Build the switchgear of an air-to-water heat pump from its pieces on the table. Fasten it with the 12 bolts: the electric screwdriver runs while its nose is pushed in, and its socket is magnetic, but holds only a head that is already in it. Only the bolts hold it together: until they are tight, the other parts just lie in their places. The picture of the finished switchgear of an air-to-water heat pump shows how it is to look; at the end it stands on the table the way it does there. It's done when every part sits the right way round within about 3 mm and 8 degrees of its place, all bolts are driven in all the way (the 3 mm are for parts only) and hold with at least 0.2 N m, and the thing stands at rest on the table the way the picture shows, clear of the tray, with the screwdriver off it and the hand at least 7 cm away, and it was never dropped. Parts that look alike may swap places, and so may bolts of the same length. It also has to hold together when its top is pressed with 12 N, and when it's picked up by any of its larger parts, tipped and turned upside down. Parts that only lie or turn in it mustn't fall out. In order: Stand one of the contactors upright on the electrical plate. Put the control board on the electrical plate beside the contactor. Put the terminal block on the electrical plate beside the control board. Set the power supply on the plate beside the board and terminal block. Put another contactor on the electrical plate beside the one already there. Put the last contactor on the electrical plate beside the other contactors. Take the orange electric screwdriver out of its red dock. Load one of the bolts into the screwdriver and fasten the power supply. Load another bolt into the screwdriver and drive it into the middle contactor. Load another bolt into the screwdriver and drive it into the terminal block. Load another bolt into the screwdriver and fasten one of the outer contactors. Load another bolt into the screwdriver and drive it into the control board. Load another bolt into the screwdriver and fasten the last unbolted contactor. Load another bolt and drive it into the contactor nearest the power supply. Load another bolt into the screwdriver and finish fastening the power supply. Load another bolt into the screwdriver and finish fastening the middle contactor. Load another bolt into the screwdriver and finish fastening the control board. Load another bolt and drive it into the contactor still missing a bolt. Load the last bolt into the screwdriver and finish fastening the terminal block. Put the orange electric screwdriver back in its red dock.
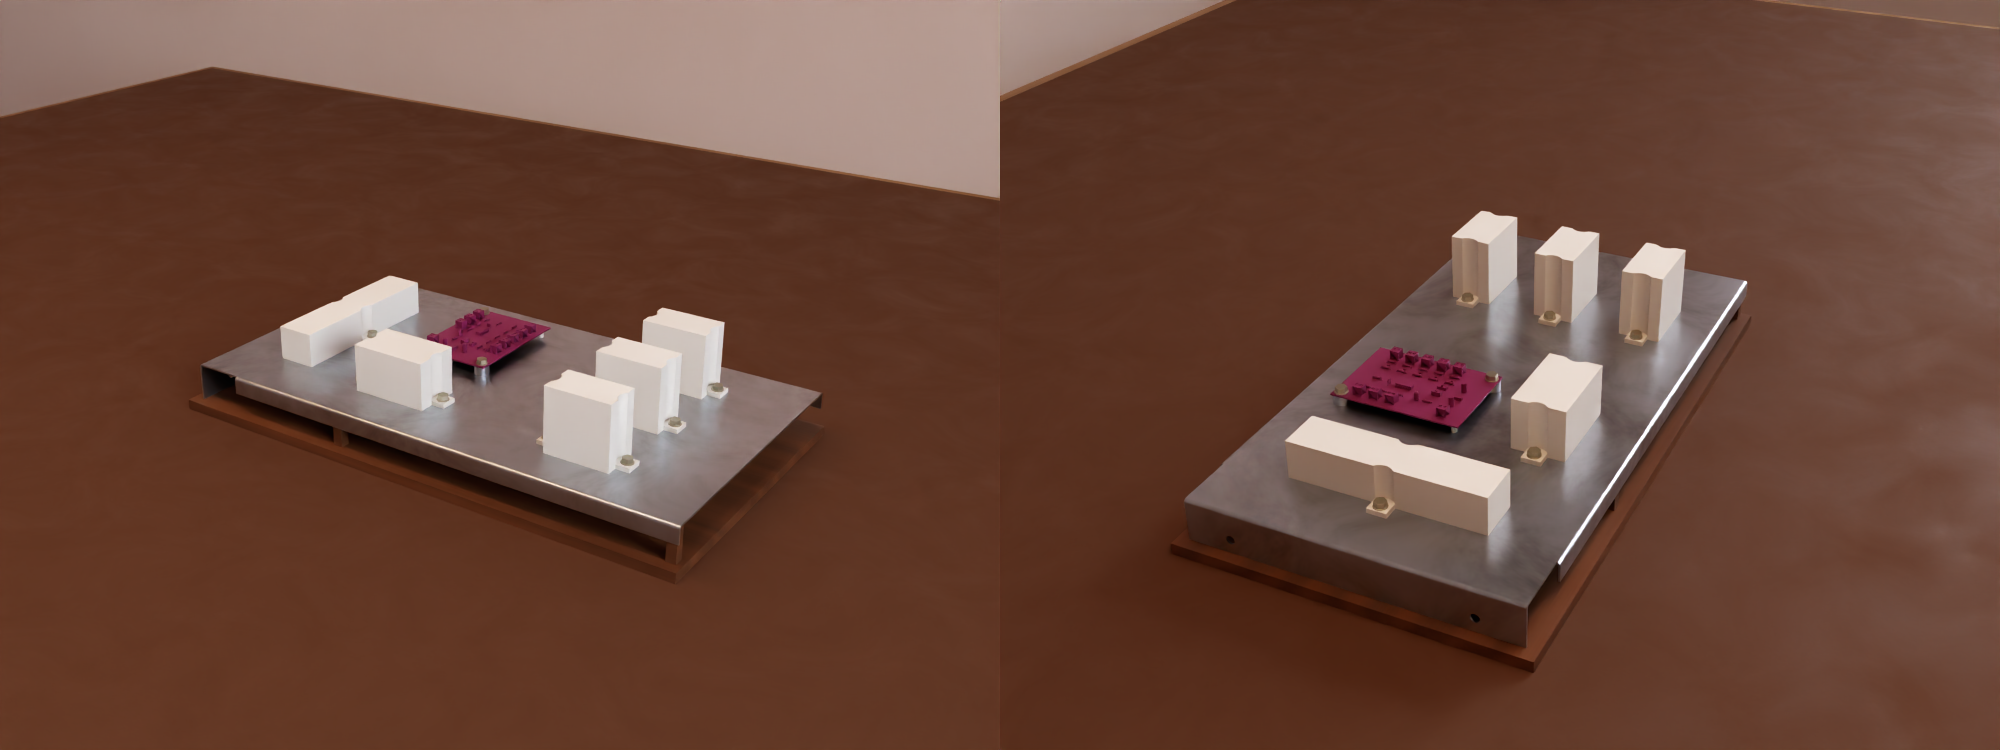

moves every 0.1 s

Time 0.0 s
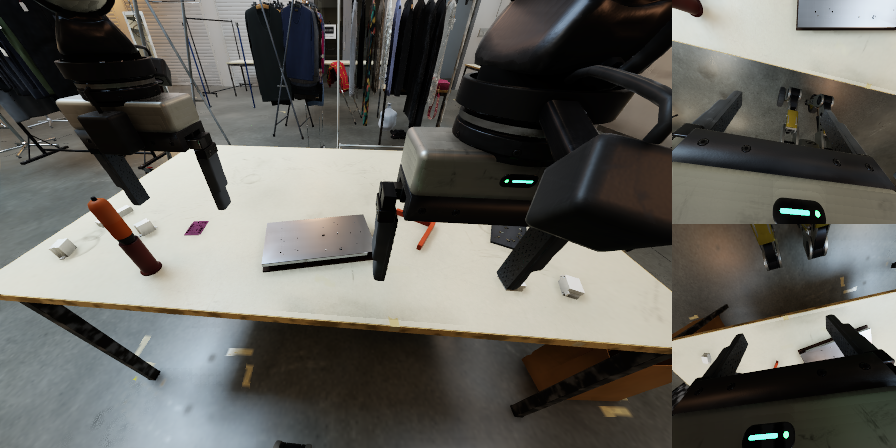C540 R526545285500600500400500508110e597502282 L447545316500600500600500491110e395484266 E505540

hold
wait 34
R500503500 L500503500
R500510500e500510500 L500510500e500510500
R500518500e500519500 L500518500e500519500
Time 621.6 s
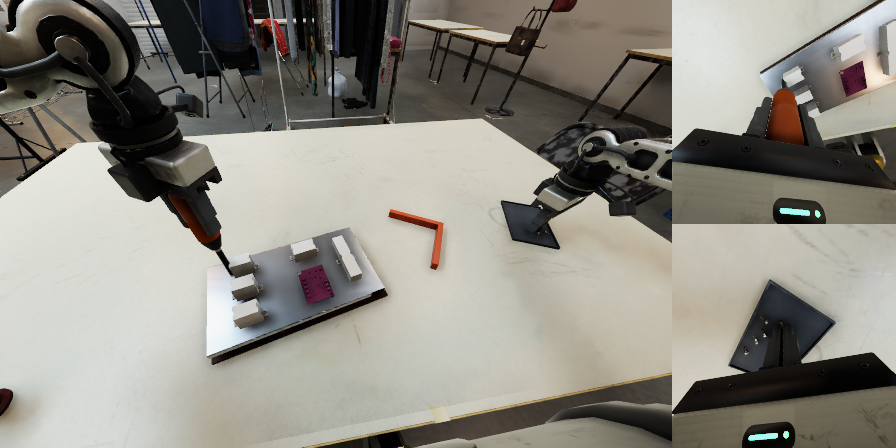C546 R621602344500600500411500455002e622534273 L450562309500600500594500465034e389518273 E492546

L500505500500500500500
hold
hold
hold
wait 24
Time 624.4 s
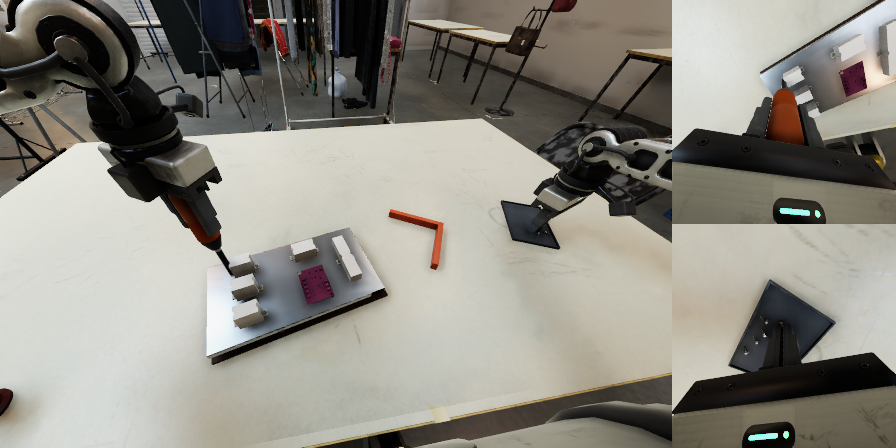C546 R621602344500600500411500455002e622534273 L450562309500600501594501465034e388518273 E492546

hold
hold
hold
hold
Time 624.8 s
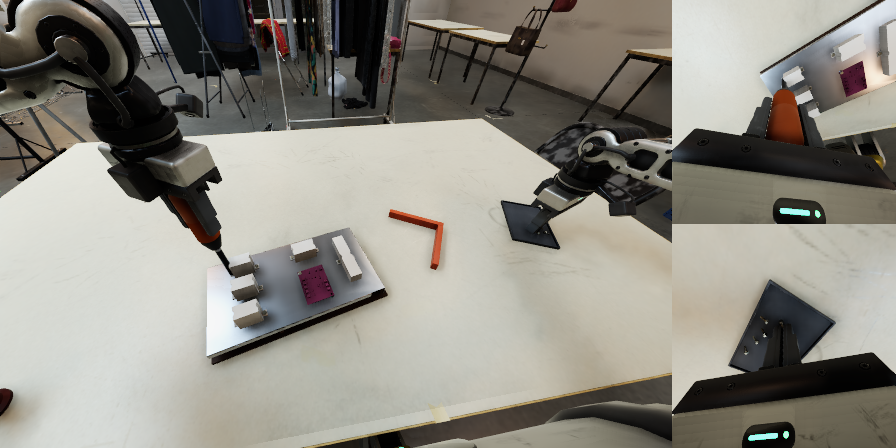C546 R621602344500600500411500455002e622534273 L450562309500600501594501465034e388518273 E492546

hold
hold
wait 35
R500501500 L500498500
R500497500 L500476501
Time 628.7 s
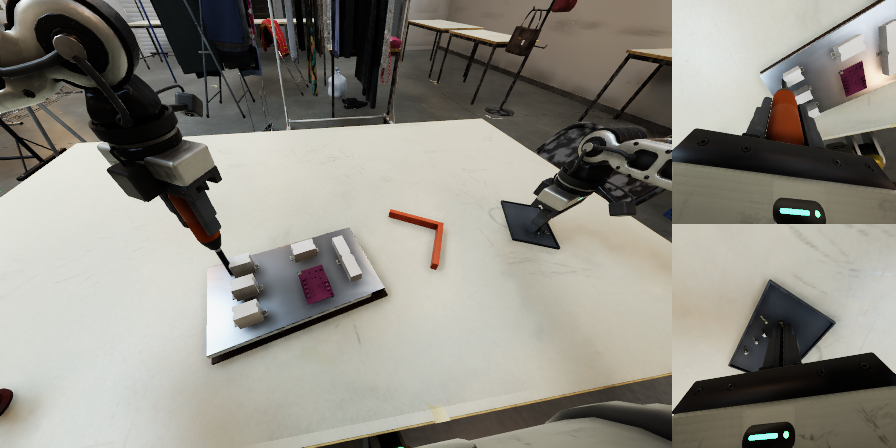C546 R621602344500600500411500455002e622534273 L450561309500600501594500465034e389517273 E492546

R500490500 L501461501
R499481499500499500500 L503466499e506482501
R497478498500495501500 L508481498
R492482496499488503500 L518485496
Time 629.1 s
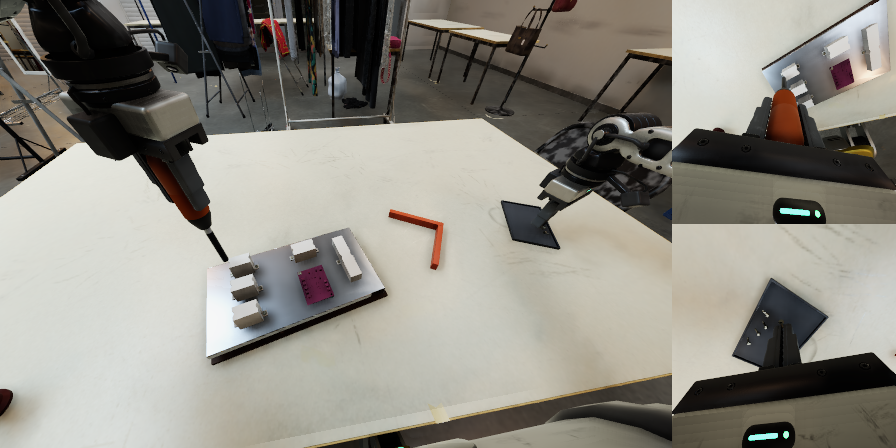C546 R620595344499600500413499452002e623533272 L452549309500600501594501465034e391511274 E492546

R486487493498481506500 L530482494
R482492491498474508500 L541481492
R478495489499469509500 L547482490e534479518
R477497489500468510500 L548482489
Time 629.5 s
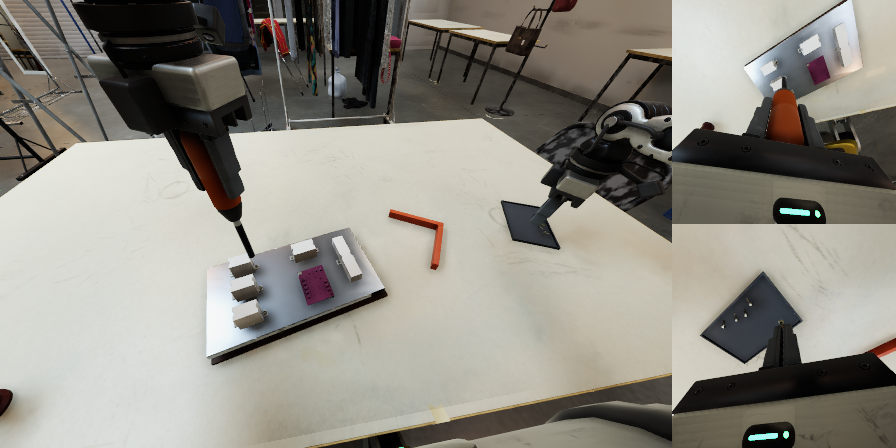C546 R612591340490599496437490423002e624532270 L468541305499600500594501465034e403504281 E492546

R478497490501469511500 L548481489
R478496490502469512500 L548481490
R477496489503469512500 L548482490
R477496489504469512500 L548483491e544481506
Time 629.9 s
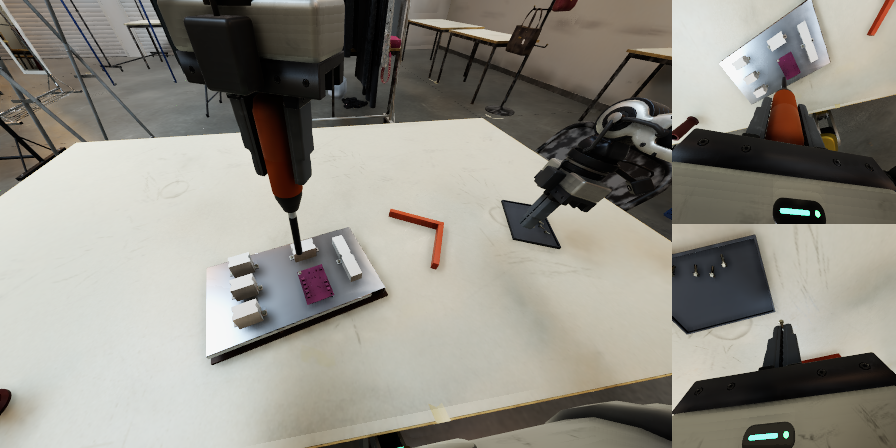C546 R602589335476597490481486403002e624532269 L489533301499600500594501465034e421495287 E492546

R477497490505469512500 L548484492
R477497490506470513500 L547486492
R477497489507470513500 L543489493
R478496489508470513500 L536494496
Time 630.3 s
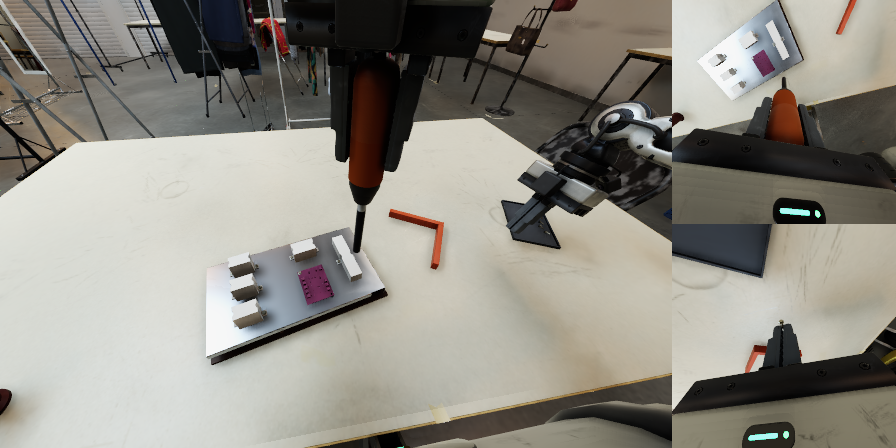C546 R592588331464592485529496404002e624533268 L510527297499600500594501465034e440490288 E492546

R478495490509471514500 L527500500
R478495490510472515500 L517504503500500500500
R477495490511472515500 L510504503
R478495490512473515500 L505502501
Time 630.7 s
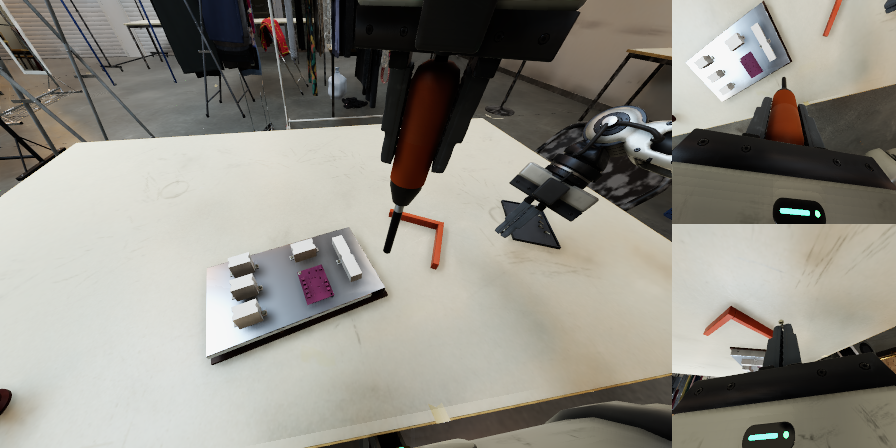C546 R582586326452586480565519427002e625533267 L518528298499600500594501465034e449490288 E492546

R478495490512474516500
R478494490513474516500
R477494491515474516500
R478494490516475517500
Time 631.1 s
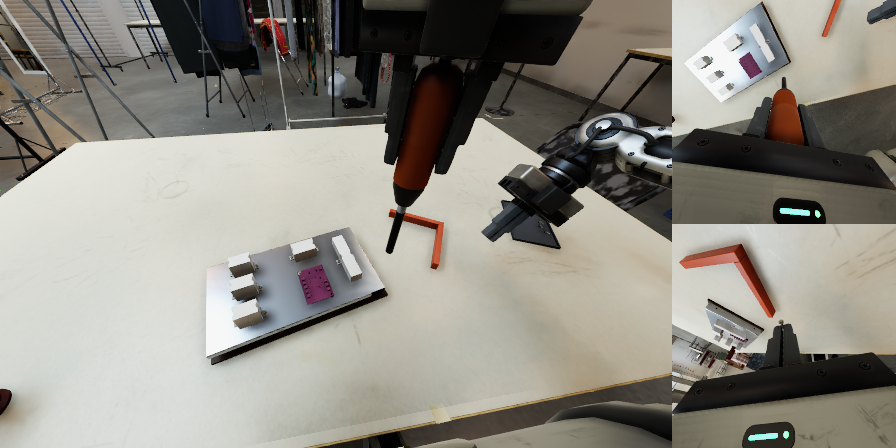C546 R573583322442577475580548463002e625534266 L519528298499600500594501465034e449490288 E492546

R479495490516476518500e501497499
R479496490516477518500
R478496491517478518500
R478496490519479518500
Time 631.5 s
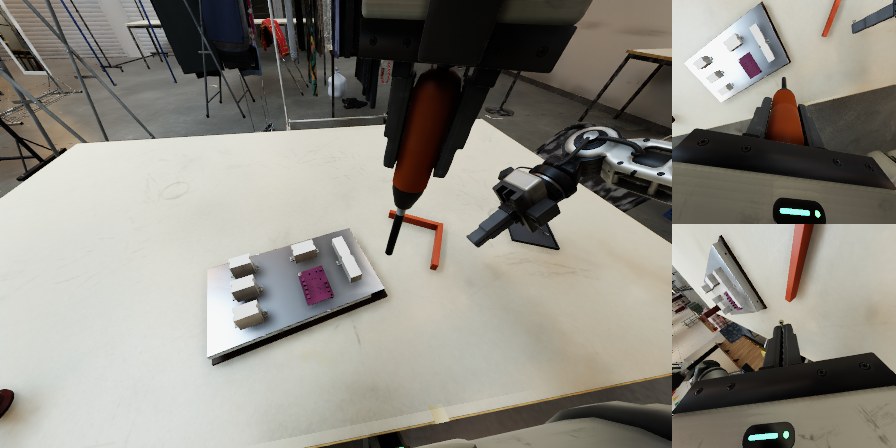C546 R563582318432567471569573506002e625534266 L519529298499600500594501465034e449490288 E492546

R478495490520480518500 L500499500
R479495489520481518500
R479496489520481519500
R479496489520482519500
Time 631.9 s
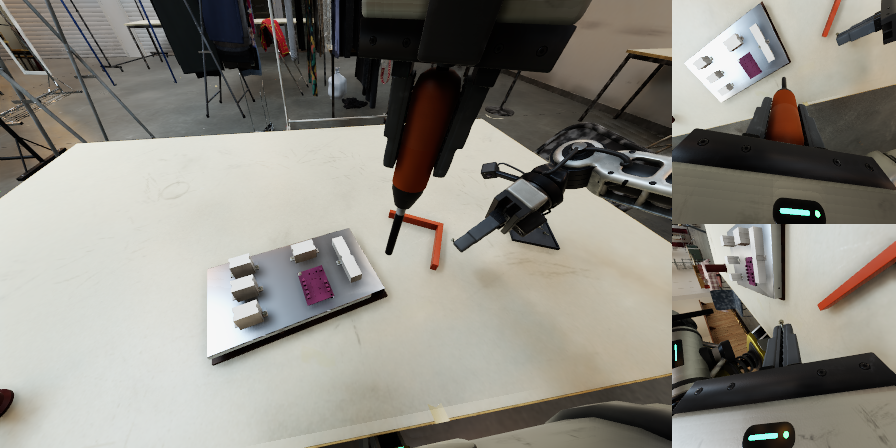C546 R554580313424556468539580546002e625535266 L519529298499600500594501465034e449490288 E492546

R479495490521483520500
R479495490522484520500
R479495491523485520500
R479495491523487520500
